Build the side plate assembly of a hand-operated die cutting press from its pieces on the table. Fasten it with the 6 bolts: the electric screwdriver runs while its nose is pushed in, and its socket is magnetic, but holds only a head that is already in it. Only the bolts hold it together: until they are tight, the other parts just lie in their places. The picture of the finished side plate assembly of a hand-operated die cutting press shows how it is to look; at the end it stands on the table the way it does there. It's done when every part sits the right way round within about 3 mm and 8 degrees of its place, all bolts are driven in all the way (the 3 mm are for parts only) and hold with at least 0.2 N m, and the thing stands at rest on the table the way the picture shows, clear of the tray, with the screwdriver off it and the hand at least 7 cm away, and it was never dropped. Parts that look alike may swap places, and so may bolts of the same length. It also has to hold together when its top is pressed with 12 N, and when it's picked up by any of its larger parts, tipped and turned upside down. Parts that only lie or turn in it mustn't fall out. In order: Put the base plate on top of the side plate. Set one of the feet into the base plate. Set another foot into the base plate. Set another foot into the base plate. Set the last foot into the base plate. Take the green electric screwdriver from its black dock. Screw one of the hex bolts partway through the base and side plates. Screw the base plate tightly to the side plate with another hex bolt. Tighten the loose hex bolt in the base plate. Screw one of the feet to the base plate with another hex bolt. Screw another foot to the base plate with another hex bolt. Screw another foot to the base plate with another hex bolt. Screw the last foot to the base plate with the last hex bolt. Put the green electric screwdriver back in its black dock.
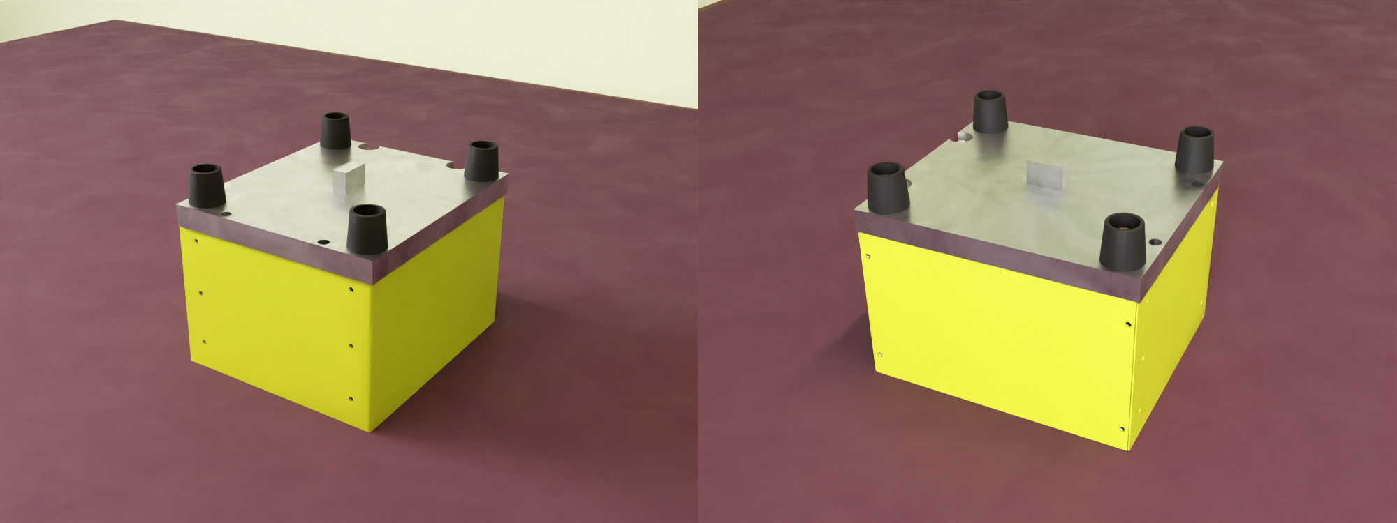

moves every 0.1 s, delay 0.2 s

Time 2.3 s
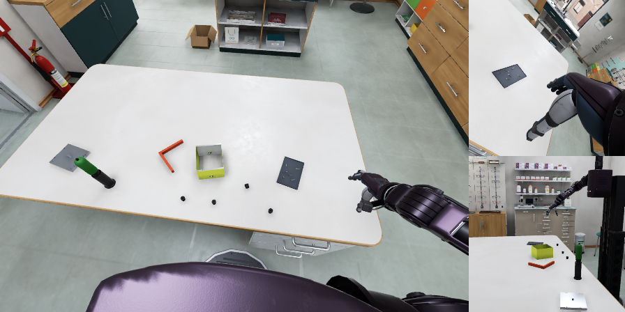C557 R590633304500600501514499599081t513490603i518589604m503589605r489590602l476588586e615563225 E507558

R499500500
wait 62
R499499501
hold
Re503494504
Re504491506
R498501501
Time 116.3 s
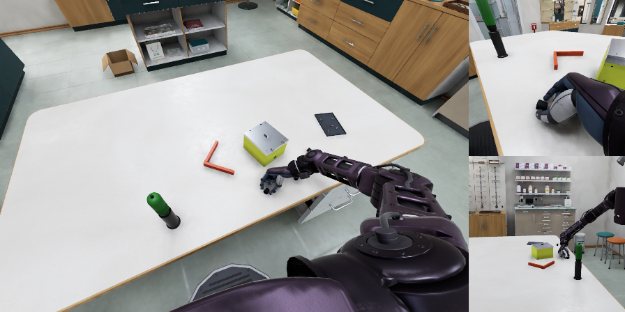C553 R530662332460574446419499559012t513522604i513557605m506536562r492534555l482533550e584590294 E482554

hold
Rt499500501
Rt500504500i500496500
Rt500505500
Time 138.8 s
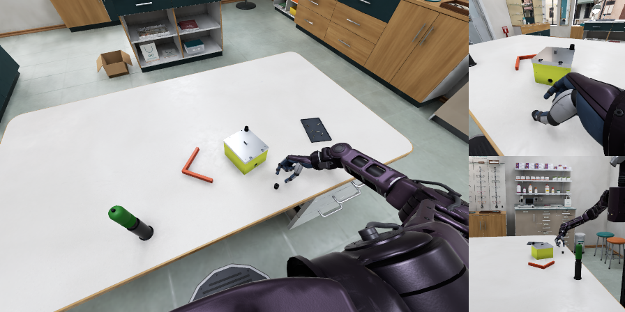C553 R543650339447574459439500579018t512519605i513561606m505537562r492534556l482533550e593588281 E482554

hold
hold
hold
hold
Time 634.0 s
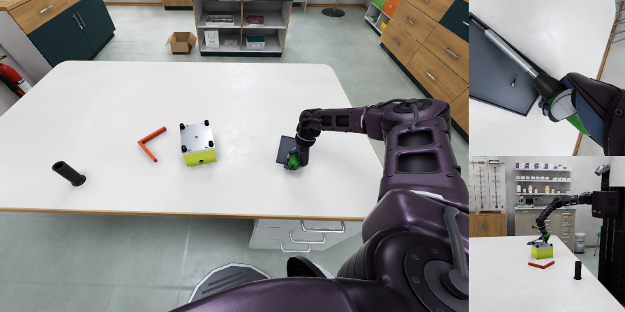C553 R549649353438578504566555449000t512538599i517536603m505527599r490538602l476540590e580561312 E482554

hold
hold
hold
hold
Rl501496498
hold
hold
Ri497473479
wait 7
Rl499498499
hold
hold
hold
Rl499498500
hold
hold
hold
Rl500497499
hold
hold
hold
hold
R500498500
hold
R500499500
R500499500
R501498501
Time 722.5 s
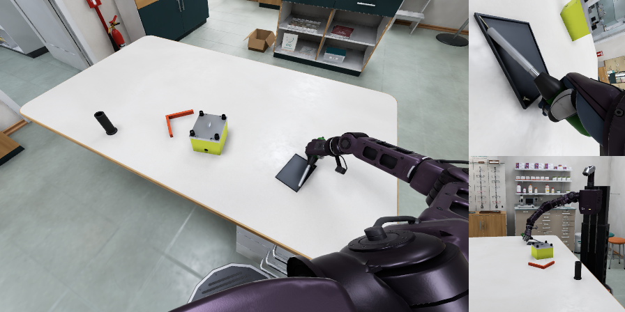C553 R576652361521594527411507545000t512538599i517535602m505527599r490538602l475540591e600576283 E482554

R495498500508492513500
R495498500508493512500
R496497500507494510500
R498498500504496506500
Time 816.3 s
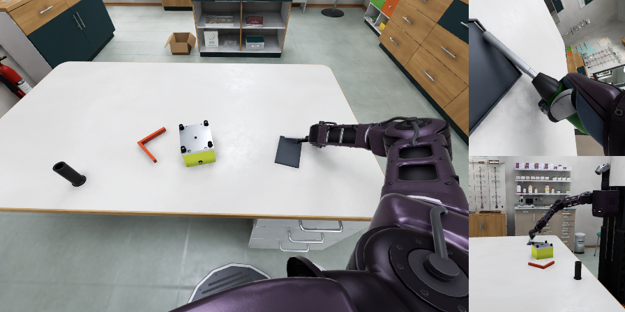C553 R587652378535594504530485594000t512535601i518537604m504532602r490538602l476541591e584568307 E482554

R500497503514494492500
R499497503513493492500
R499497503512494493500
R500498502510495495500
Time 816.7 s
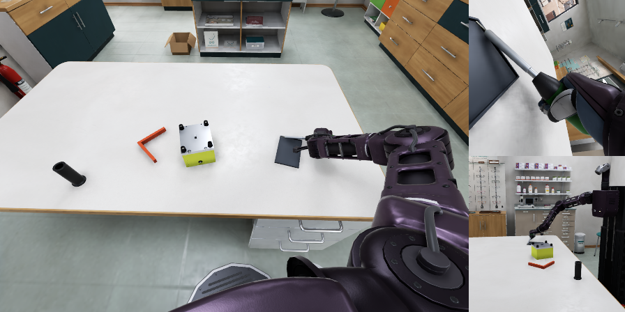C553 R588651380543587525518465592000t512535601i518537604m504532602r490538602l476541591e585571305 E482554

hold
R499498500499501500500
R499499498493504503500
R499500496488506506500
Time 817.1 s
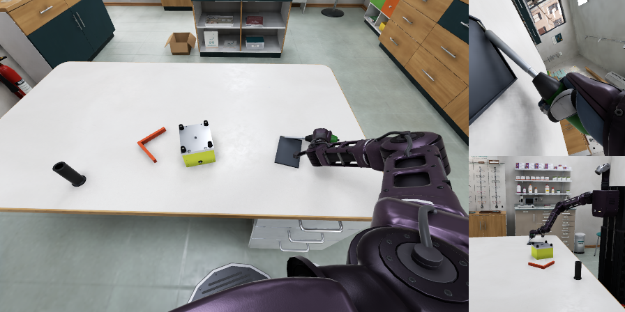C553 R588651381545583533514457589000t512535601i518537604m504532602r490538602l476541591e585573305 E482554

R499500496486507507500
R498500496486507507500l500497499e497489507
R497500496487507507500
R497500495486507507500
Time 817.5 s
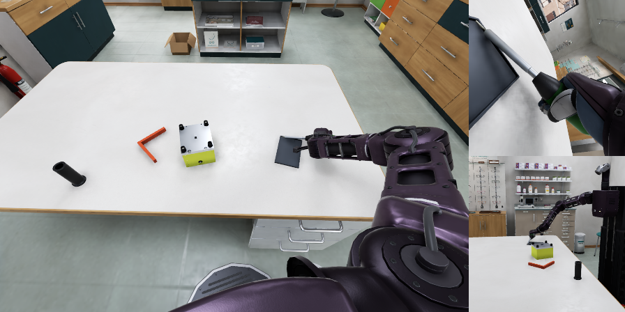C553 R588652379539591515524474594000t512535601i518537604m504532602r490538602l476541591e585570306 E482554

R497499495486508507500
R497499495486508506500i496471477
R497498495486507506500
R497498495486507507500
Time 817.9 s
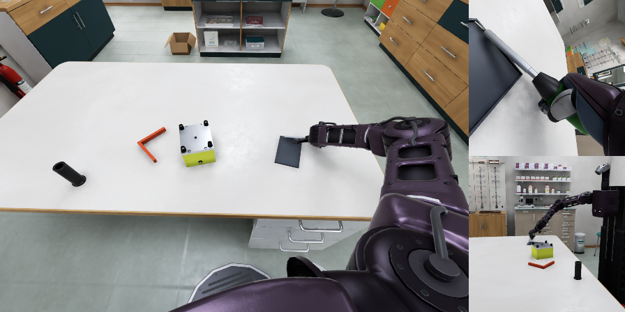C553 R587652377530595494535495594000t512535601i518537604m504532602r490538602l476540590e583567309 E482554

R498498495486508507500
R498498495486508507500
R497498496487507507500l499498500
R497498496488507506500
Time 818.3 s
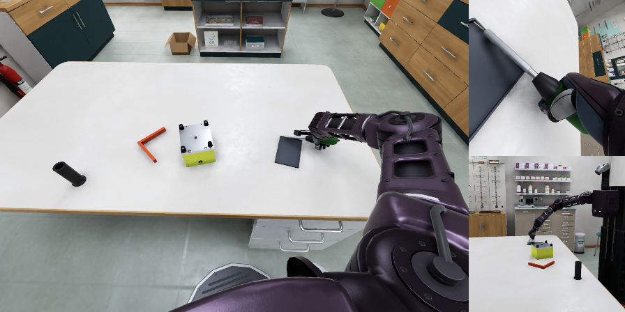C553 R586652375520595476542514590000t512535601i518537604m504532602r490538602l476541590e581567311 E482554

R497498496490506505500
R498498496492504503500i496471478l500496499
hold
R499498499498501500500
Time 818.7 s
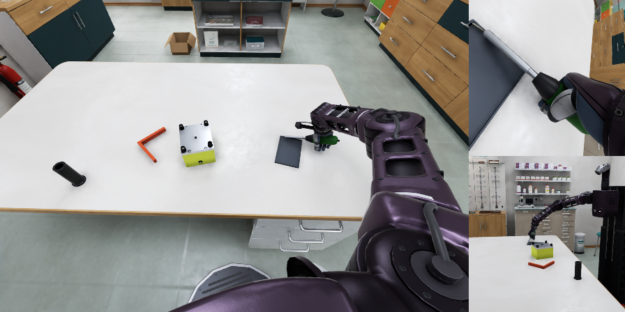C553 R585652373509591459547532582000t512535601i518537604m504532602r490538602l475541591e575569314 E482554

hold
R499498499500501500500
hold
hold
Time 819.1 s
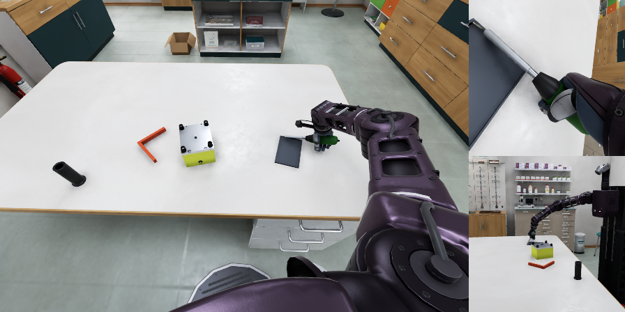C553 R584652372508590457548534581000t513535601i518538604m504531602r490538602l475541591e575569314 E482554

hold
hold
Rl501496499
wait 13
Rl502496499
hold
hold
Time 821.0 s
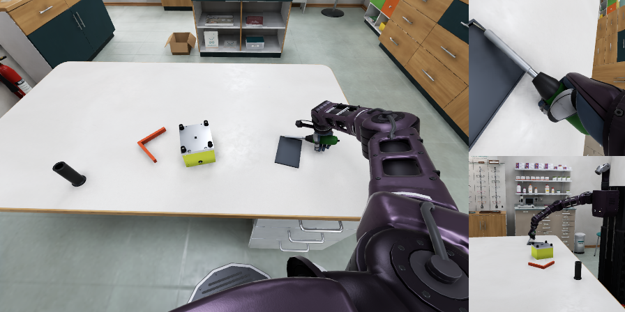C553 R584652372508590458548534581000t513535601i518538604m504531602r490538602l475540591e575569314 E482554

Rl502496498
hold
Ri496470477
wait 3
Rl501498499
R499498499
R499497498
R499496498
R499495498
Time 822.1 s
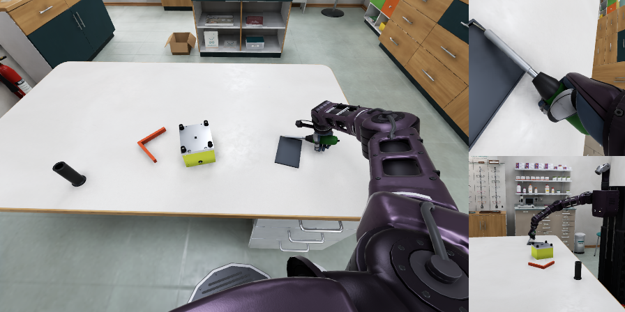C553 R584652372508590458548534581000t513535601i518538604m504531602r490538602l476540590e575569314 E482554

R499494499
R499495498l500498500
R500495497
R502495495
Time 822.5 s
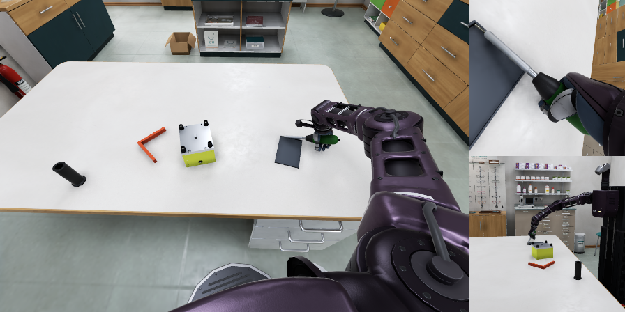C553 R584651372508590457548534581000t513535601i518538604m504531602r490538602l476539590e576568314 E482554

R504495493
R505494490l501497499
R507493487
R506493487
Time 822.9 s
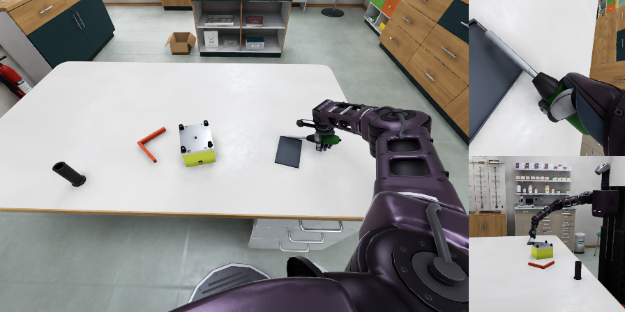C553 R585650370508590457548534581000t513535601i518538604m504531602r490538602l476540591e579566312 E482554

R504494489
R502496493
hold
R499498499
